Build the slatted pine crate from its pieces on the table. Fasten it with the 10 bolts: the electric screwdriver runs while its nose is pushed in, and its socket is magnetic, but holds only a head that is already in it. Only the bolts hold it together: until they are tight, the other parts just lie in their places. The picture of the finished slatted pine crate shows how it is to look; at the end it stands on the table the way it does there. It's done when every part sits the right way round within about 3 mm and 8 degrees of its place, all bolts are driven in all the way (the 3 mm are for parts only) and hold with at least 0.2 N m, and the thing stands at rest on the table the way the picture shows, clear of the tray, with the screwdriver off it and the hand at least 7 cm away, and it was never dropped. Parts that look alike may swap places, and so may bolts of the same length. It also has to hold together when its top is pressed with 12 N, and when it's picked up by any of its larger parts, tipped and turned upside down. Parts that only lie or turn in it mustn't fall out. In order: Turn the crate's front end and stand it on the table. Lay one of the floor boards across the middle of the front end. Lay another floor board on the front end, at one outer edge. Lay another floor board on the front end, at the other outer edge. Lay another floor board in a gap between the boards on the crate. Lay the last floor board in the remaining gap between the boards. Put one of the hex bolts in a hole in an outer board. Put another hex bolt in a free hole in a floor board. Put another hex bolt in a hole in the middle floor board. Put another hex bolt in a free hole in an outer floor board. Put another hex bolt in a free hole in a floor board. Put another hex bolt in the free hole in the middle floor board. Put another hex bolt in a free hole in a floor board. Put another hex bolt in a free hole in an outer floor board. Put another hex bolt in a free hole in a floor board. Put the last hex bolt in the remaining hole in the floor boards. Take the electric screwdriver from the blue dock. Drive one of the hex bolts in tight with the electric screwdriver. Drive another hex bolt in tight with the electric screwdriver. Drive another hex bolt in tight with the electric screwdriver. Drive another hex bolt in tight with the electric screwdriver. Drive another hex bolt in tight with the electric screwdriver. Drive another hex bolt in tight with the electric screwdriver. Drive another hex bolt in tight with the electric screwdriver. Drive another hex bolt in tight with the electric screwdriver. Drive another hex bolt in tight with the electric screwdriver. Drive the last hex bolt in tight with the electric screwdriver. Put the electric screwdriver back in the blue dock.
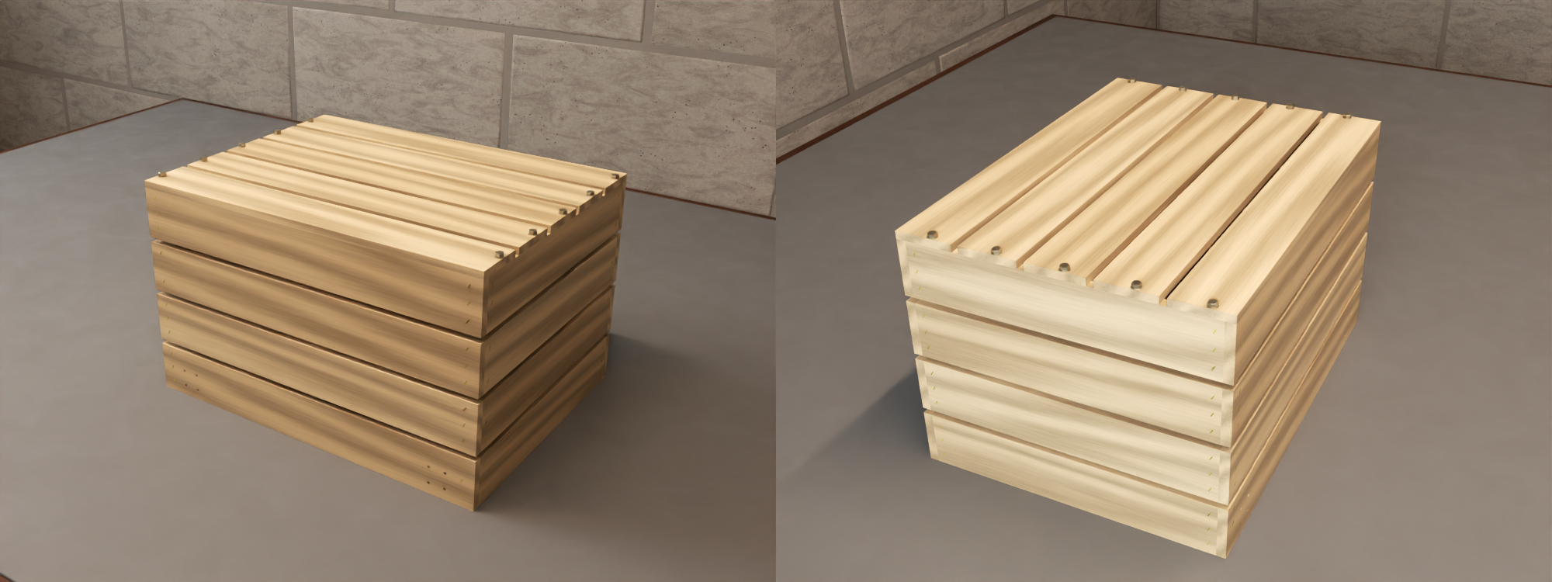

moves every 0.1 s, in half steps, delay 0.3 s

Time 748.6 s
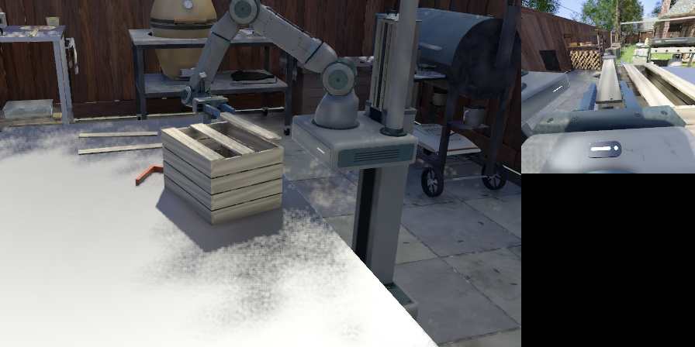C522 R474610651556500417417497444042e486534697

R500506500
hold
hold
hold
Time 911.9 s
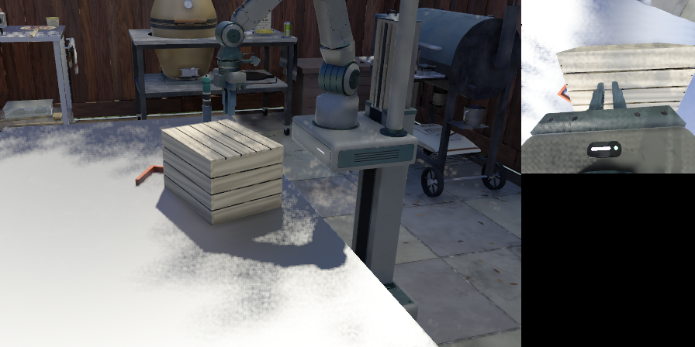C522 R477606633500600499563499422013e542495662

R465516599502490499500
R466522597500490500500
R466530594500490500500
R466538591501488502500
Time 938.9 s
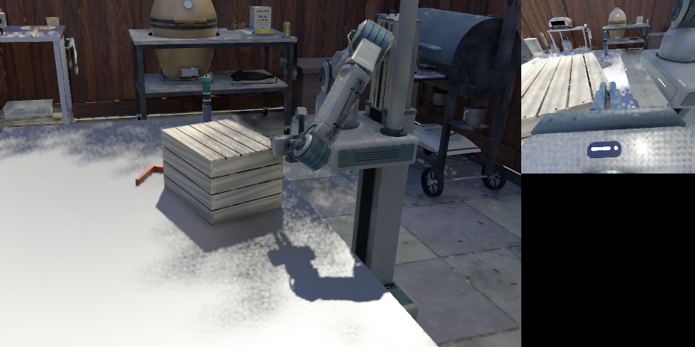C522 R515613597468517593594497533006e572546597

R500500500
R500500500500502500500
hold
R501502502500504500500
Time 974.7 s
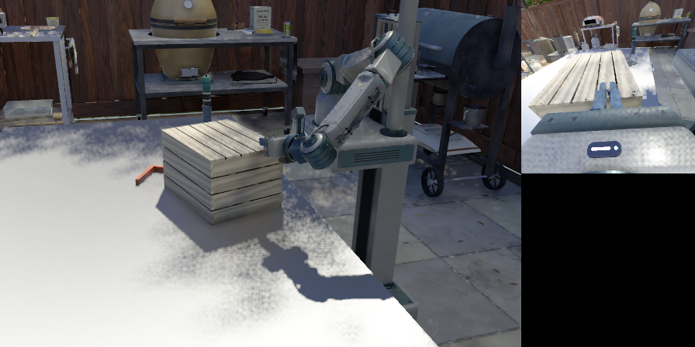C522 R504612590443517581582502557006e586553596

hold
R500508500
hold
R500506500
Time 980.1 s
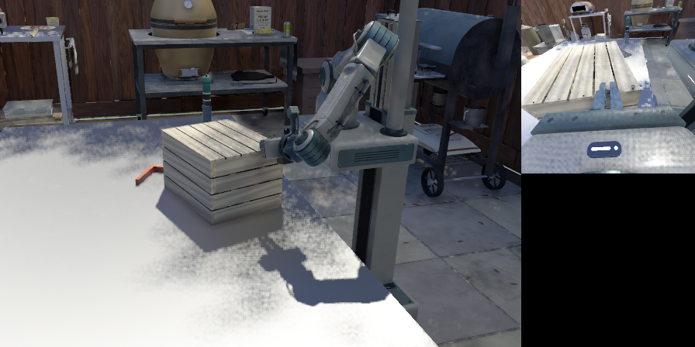C522 R504615590451526583586500551006e575547597

hold
hold
hold
R502502499499502498500
R500502500499504498500
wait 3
R503502500
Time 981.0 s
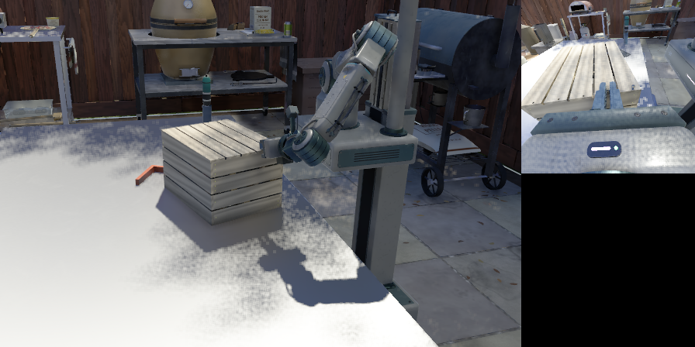C522 R504615590452527584587499550006e575547597

hold
R502502499
hold
R500502500
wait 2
R500502503
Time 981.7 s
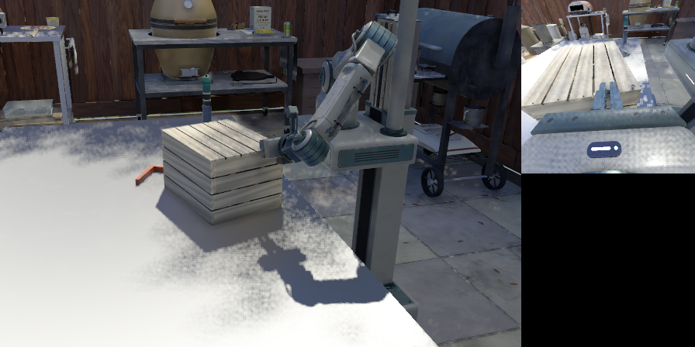C522 R505615590453527584587499549006e574547597

R501502504
R504502502
hold
R505502504
R506502501
R507502500
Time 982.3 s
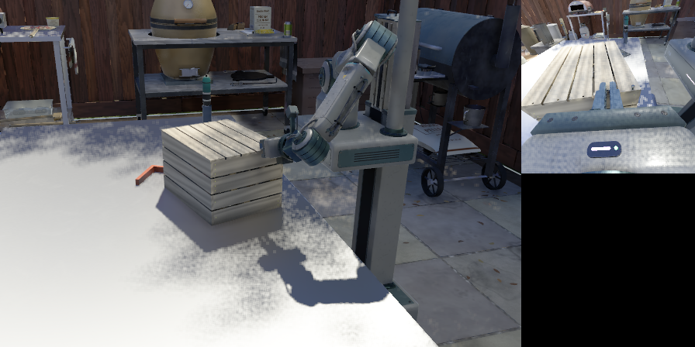C522 R505615590452527584587499550006e575546597

R506502498
R503502498
R502502499
R499502498
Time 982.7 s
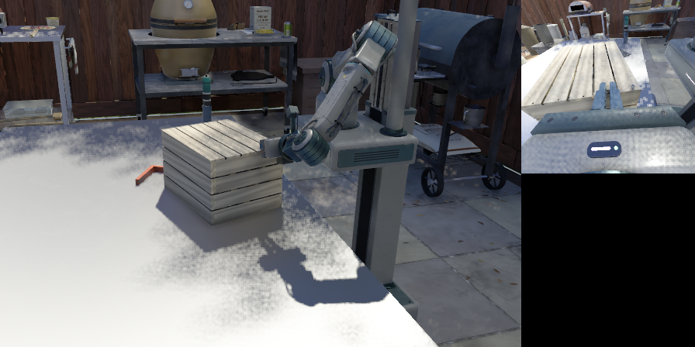C522 R505615590452527584587500550006e575546597

hold
R499502498
R497502500
hold
hold
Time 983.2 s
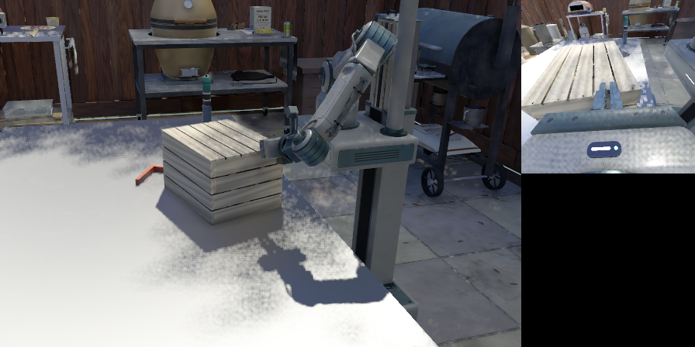C522 R505615590453527584587499549006e574547597

hold
R499502498
R498502497
R495502496
hold
R495500496
R492502496
R500500500500500500500
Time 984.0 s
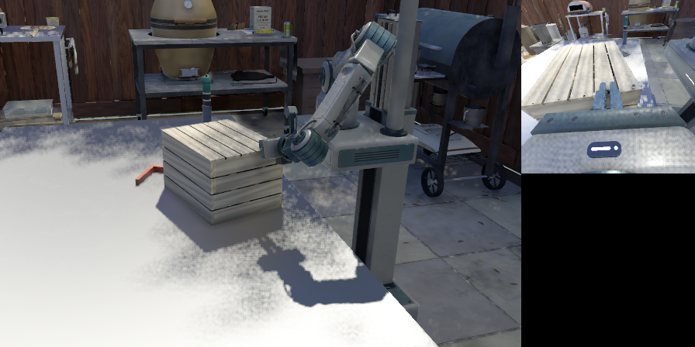C522 R504615590453527584587499549006e574547596

hold
hold
hold
hold
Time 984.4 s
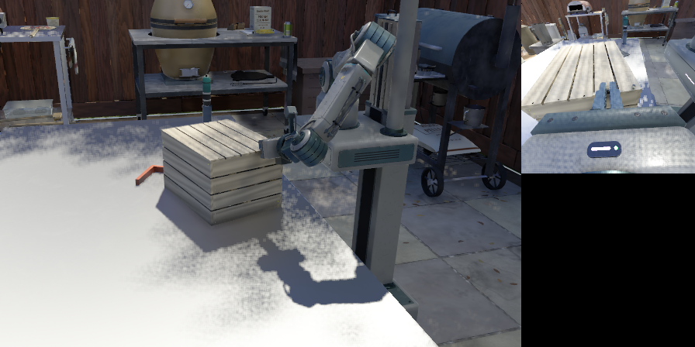C522 R504615589453527584587498549006e573547596

hold
hold
hold
hold
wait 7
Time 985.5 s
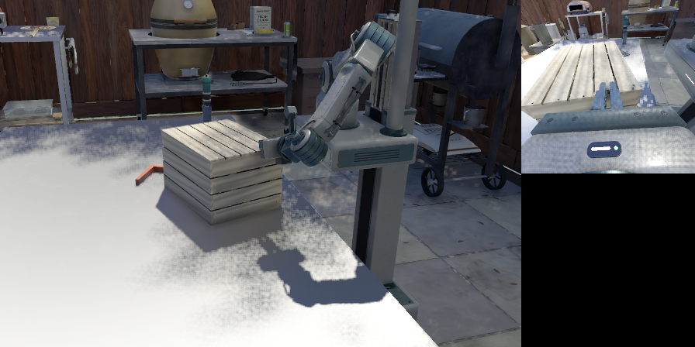C522 R504615589453527584587499549006e574547596

hold
hold
hold
hold
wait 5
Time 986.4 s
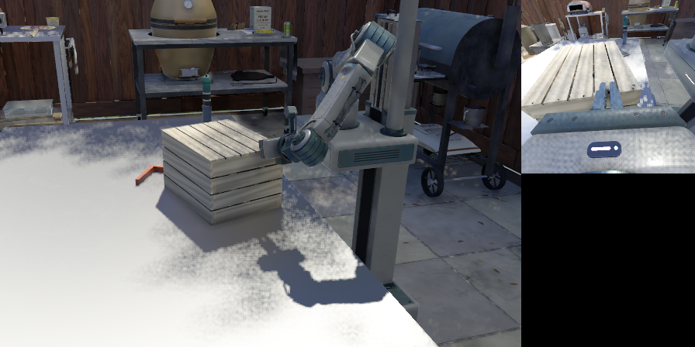C522 R504615589453527584587499549006e574547596

hold
hold
hold
hold
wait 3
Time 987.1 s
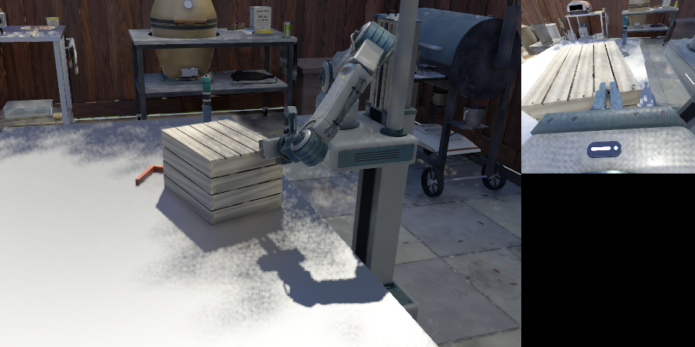C522 R504615589453527584587499549006e574547596

hold
hold
hold
hold
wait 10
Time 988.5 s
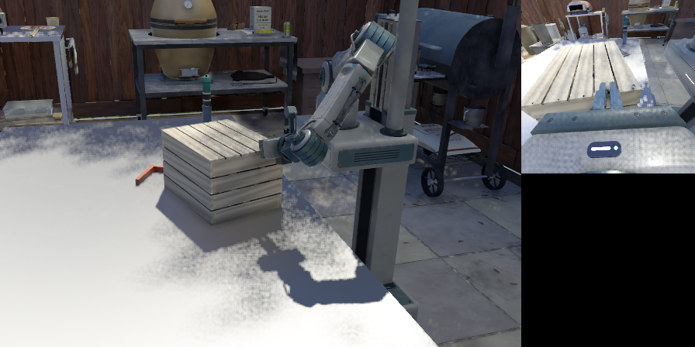C522 R504615589453527584587499549006e574547596

hold
hold
hold
hold
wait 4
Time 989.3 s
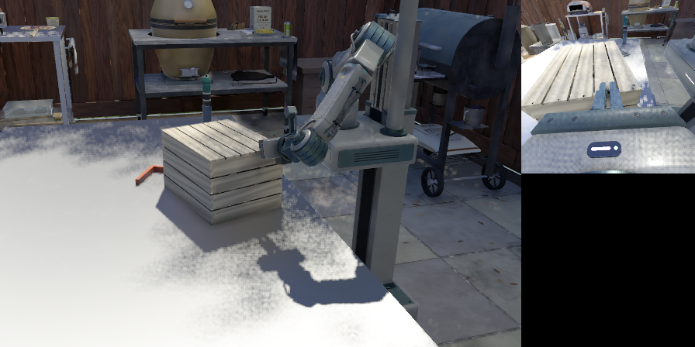C522 R504615589453527584587499549006e574547596

hold
hold
hold
hold
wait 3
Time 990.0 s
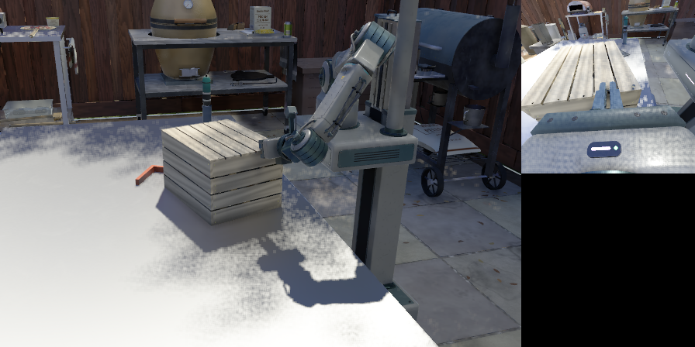C522 R504615589453527584587499549006e574547596

hold
hold
hold
hold
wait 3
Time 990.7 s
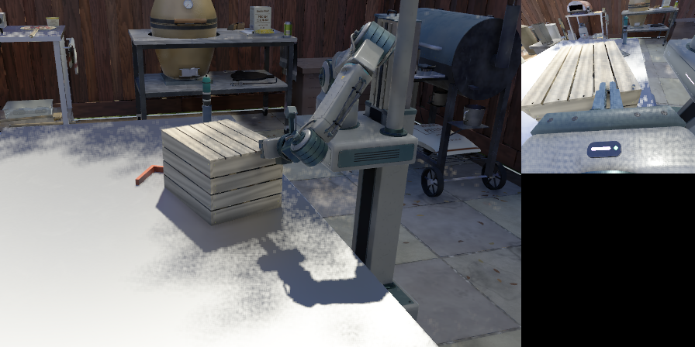C522 R504615589453527584587499549006e574547596

hold
hold
hold
hold
hold
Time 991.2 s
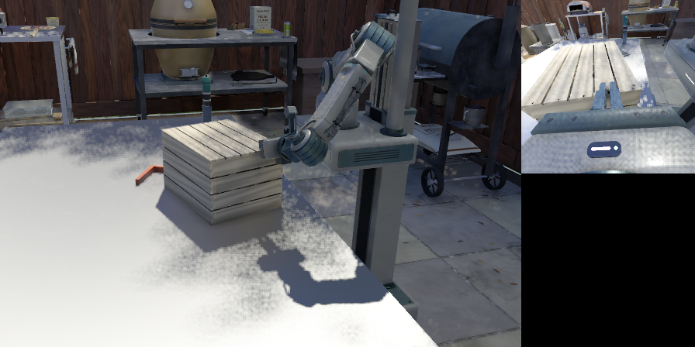C522 R504615589453527584587499549006e574547596

hold
hold
hold
hold
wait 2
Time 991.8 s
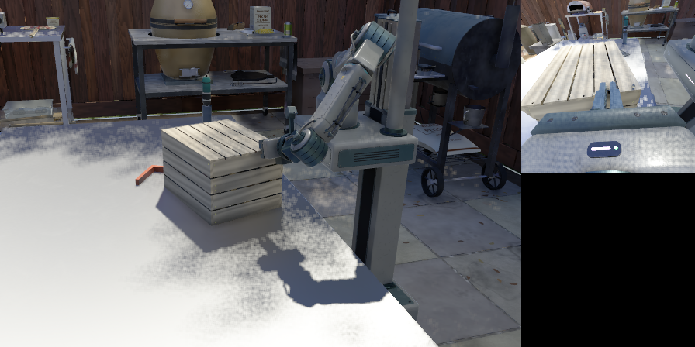C522 R504615589453527584587499549006e574547596

hold
hold
hold
hold
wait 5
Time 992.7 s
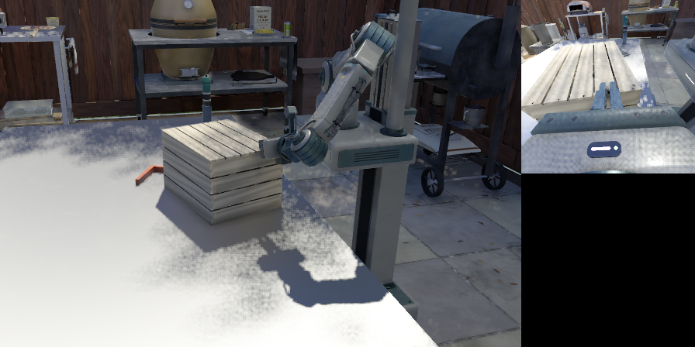C522 R504615589453527584587499549006e574547596

hold
R500500500500500500515
R500500500500500500509
hold
R500494497
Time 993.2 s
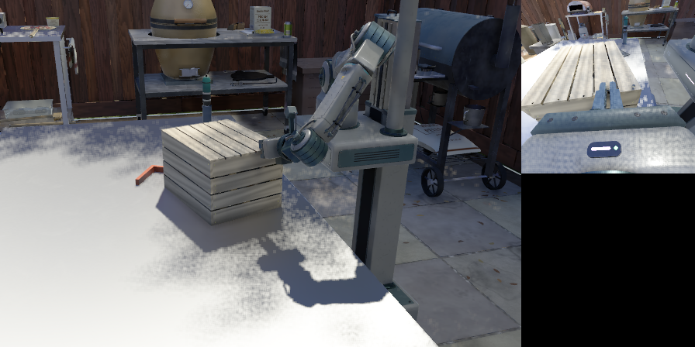C522 R504615589453527584587499549006e574547596

R504486492
R509472483
R515460476500500500496
R514462479499500498500
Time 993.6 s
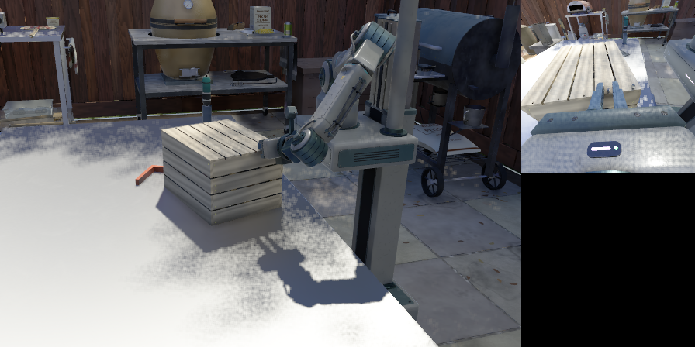C522 R504615589453527584587499549015e574547596

R508472491
R497484510498498494500
R491494532496496491500
R482500556492494486500
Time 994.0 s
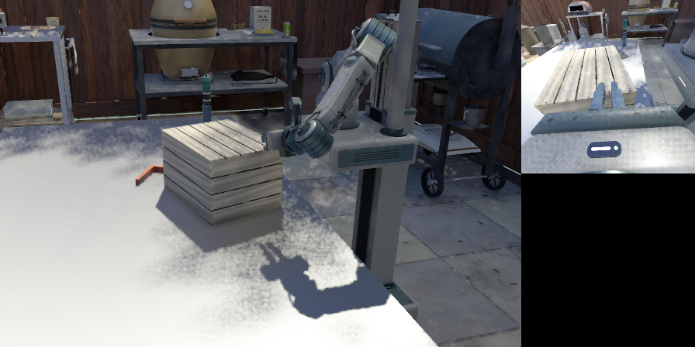C522 R507608585453528584587498549011e574544598

R475500577490492480500e497428545
R472500592489490478500
R471500597487490477500
R471502597487490477500
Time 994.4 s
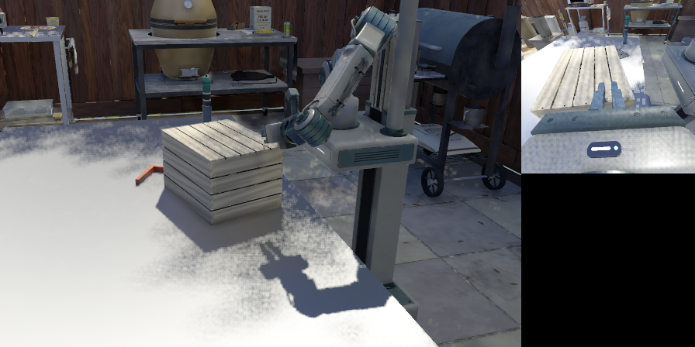C522 R505606591453534582586495552011e574536602

R473504596487490477500
R474506598487490477500e474436568
R474508601489490476500
R472508599489490476500
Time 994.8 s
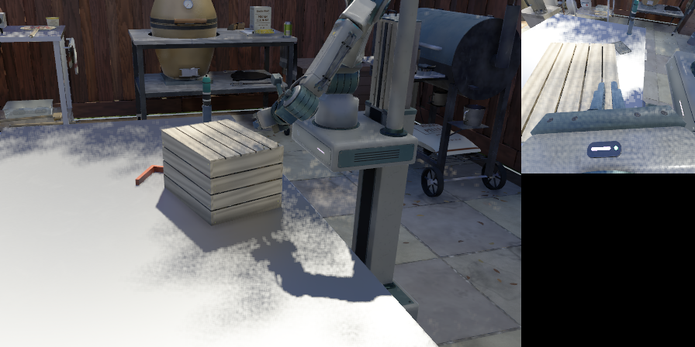C522 R499606611454548574580486559011e571519615

R470508596487490477500
R472508595489490478500
R476510597489490478500
R476514597486490478500
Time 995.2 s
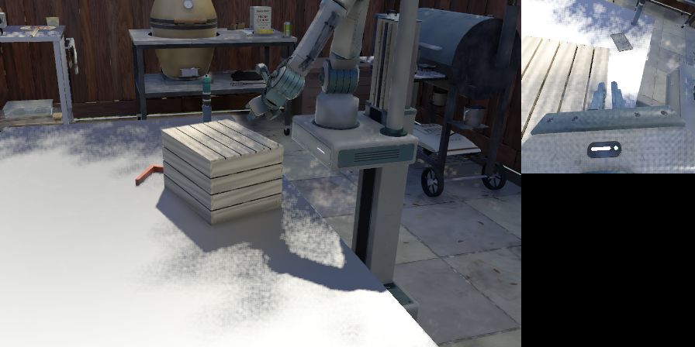C522 R494608633458563566572479566011e564506631

R474518595486488478500e473476566
R473522596487488480500
R473526593487488480500
R473532593485486481500
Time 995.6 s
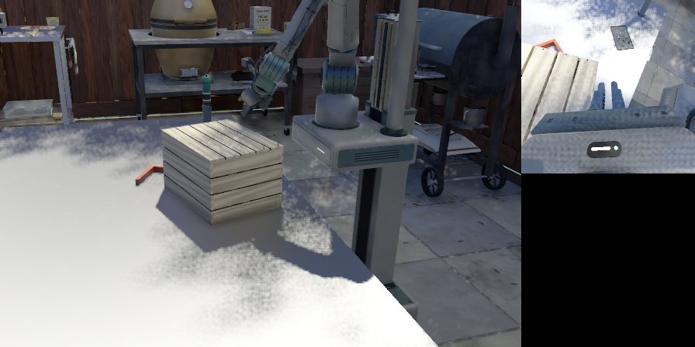C522 R489610651464573557564475573011e557497648

R474536591485486481500
R476538581487486483500
R479536571486486485500
R481536565487488487500e444510522
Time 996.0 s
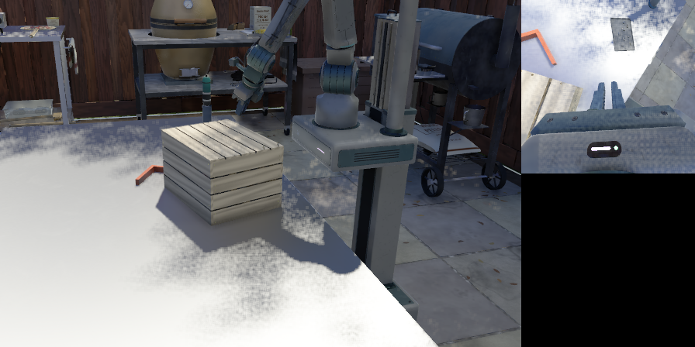C522 R483616674472585544551475582011e550495658

R485538559487488487500
R487540555489488488500
R488540557490490490500
R487540555490490490500
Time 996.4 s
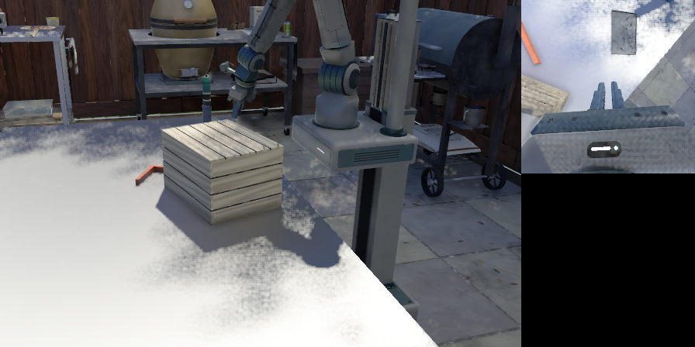C522 R479624690478592532541478589011e538496663

R486540554489488488500
R487542555487488490500
R486546558487488490500
R484548562486488488500
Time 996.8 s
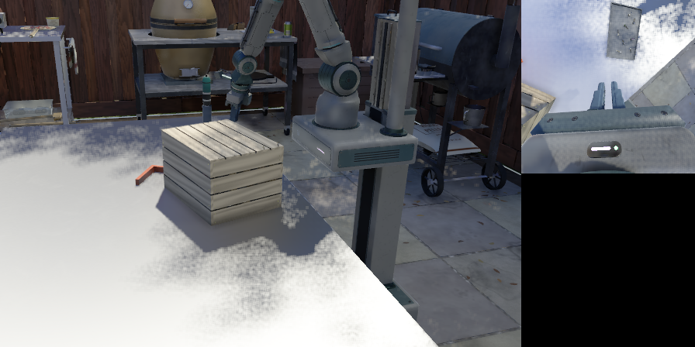C522 R476633702483596523531483593011e525499674

R482552569485488487500
R481556575485486487500
R484554568486486488500
R491548554487488490500
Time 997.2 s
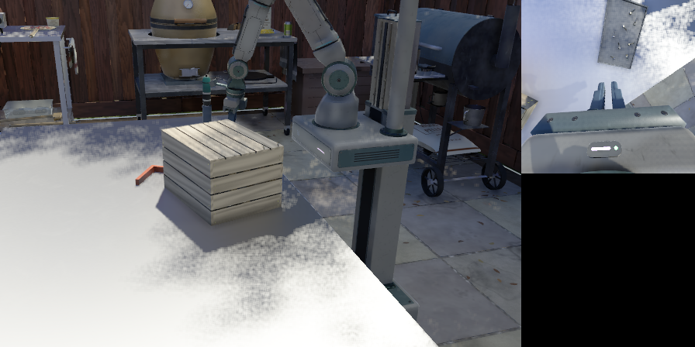C522 R473643714490599513521490597011e515505695

R495536536492494493500
R496528518498498497500e497530545
R498520504499498498500
R500514503
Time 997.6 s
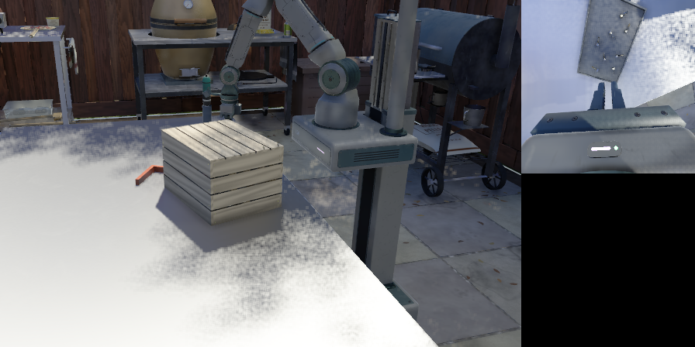C522 R470654728498600501511499599011e511517722

R500510503e498508511
R500506500
hold
hold
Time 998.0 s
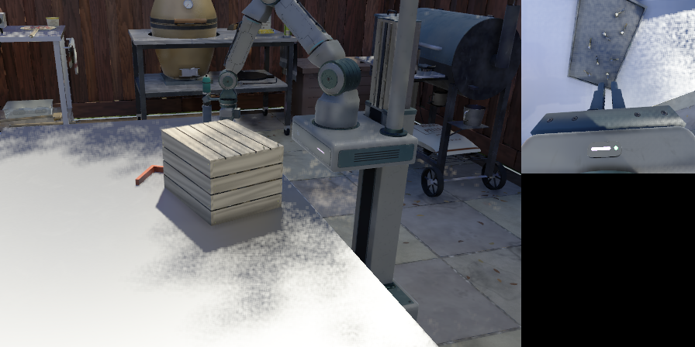C522 R469659731500600499509501600011e510522728

R500500500
hold
hold
hold
hold
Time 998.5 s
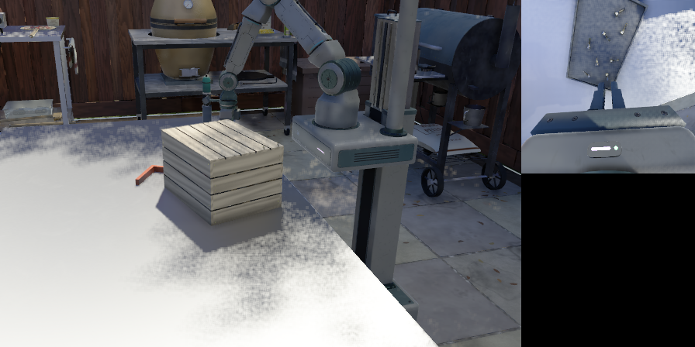C522 R469660731500600499509501600011e510523729

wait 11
R493502500e500506507
R484504499
R477508500e495516516
R472510499e494522522
R478514501
R488516501e494518515
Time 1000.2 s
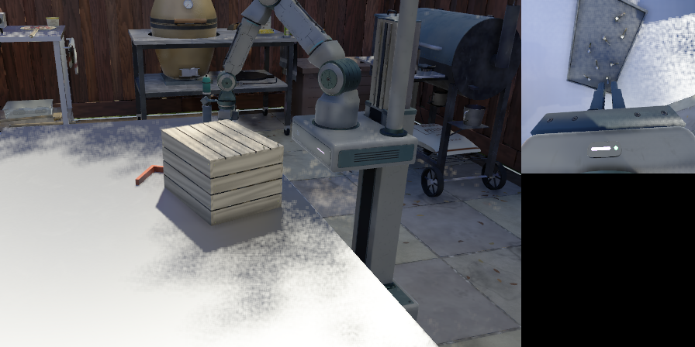C522 R468660731500600499509501600011e510524730

R496512501501500502500
R498508501e500510513
R499506498
hold
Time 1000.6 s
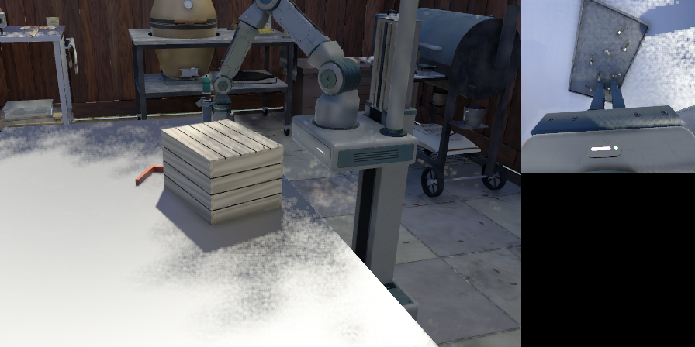C522 R463663731500600499509501600011e508529734

R500502500
hold
Re504506509
hold
hold
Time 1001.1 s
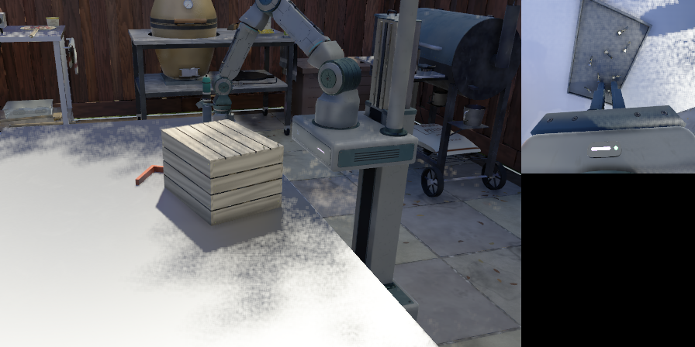C522 R463664731500600500509500600011e508530736

hold
hold
hold
R500502500498500501489
hold
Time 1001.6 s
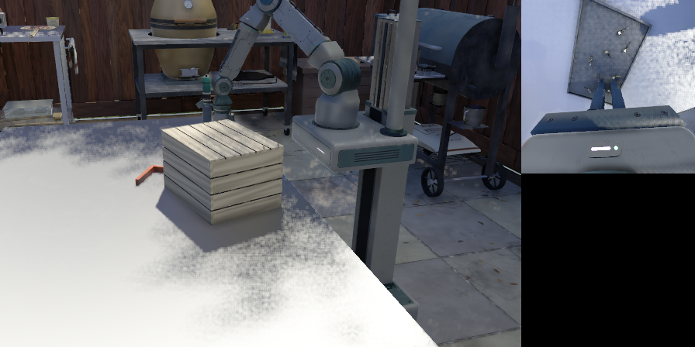C522 R463664731500600500509500600011e509530737

hold
hold
hold
hold
hold
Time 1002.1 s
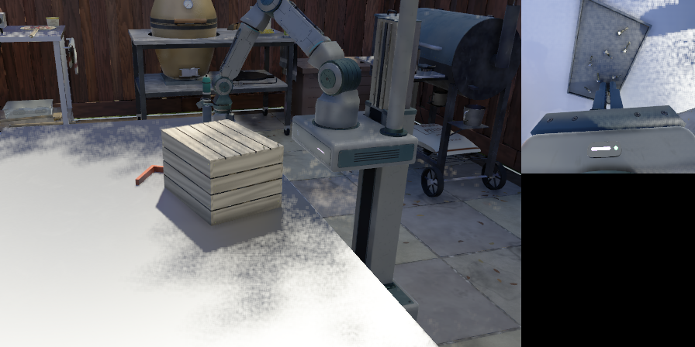C522 R463664731499600499509501600006e509530737

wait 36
R500498500
R500486500
R502470493
R505454481501502504500
R507444462504502509500
R510438444507504515500
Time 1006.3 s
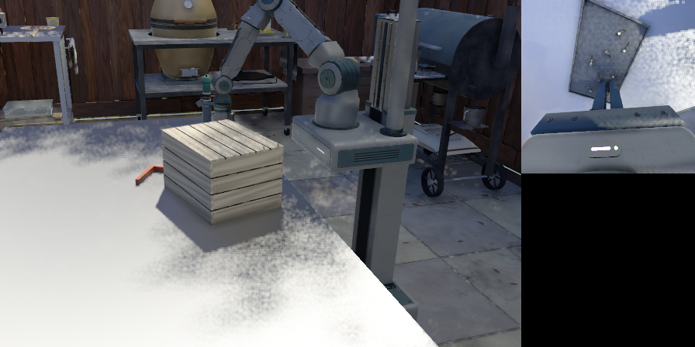C522 R463662731499600499509501600006e510530737

R512438430507504520500
R512436420507506522500
R513436417507506522500
R515434418507504522500
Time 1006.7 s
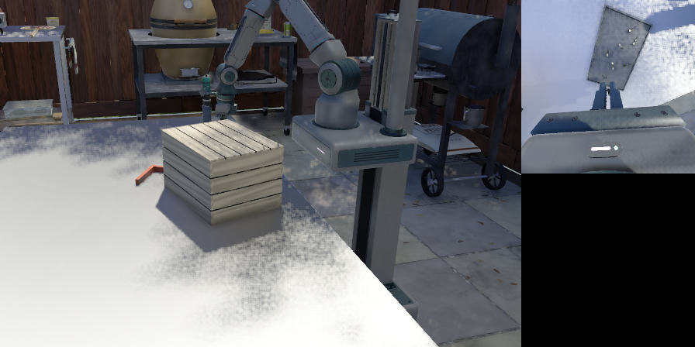C522 R465650722490600503512498599006e514518728

R516436422507504520500
R514438426506506518500
R514440429506506518500
R514438426506504521500
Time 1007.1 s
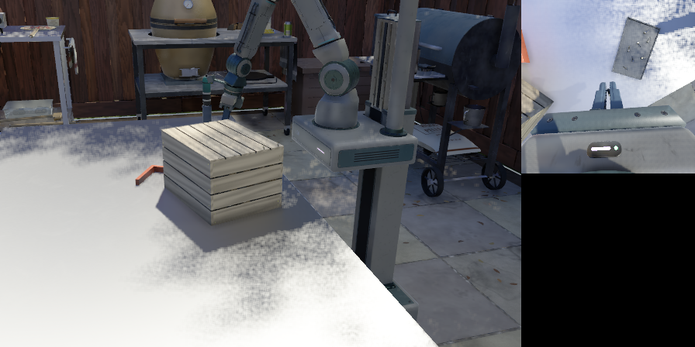C522 R467636704474596509516495599006e521503702

R513436422507506522500
R515436421507506522500
R515438418507506522500
R517442414507506522500
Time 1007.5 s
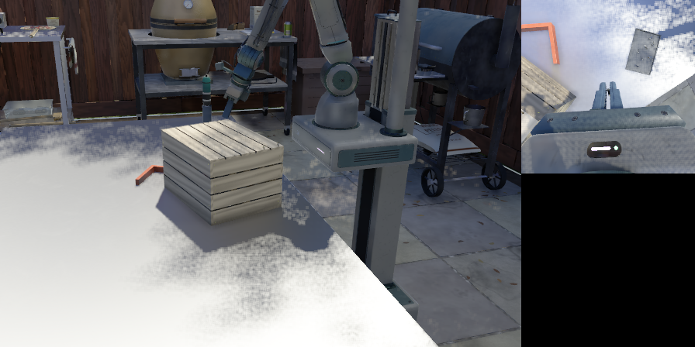C522 R470623689461591515520492598006e536494682

R518446411507506522500
R517450407507506522500
R514456403507504522500
R516464402505504524500
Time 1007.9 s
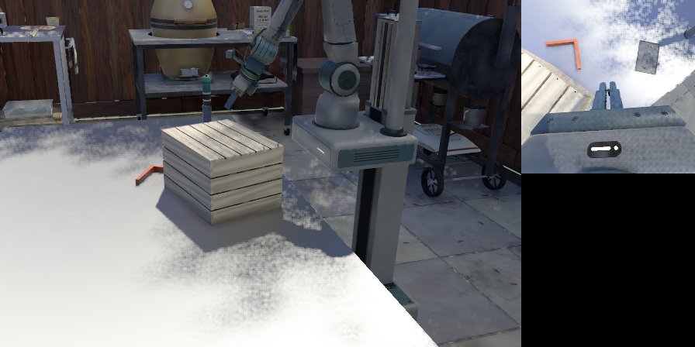C522 R474609670448582523527490596006e551491678

R518470401505504524500
R518476401507504525500
R518484401507504525500
R519492400505504524500
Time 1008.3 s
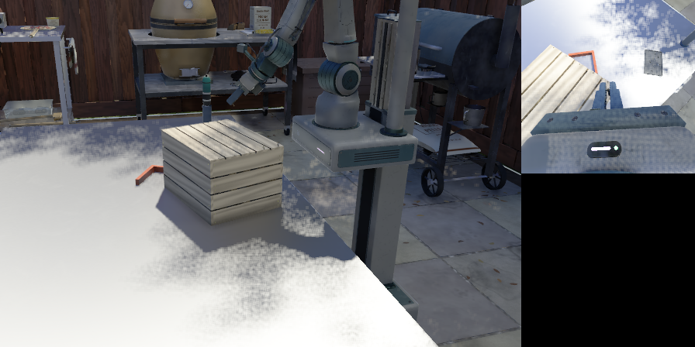C522 R477601650436571529532490594006e554491674

R522498400505502524500
R522506400505502524500
R521512399505502524500
R521514399505502524500
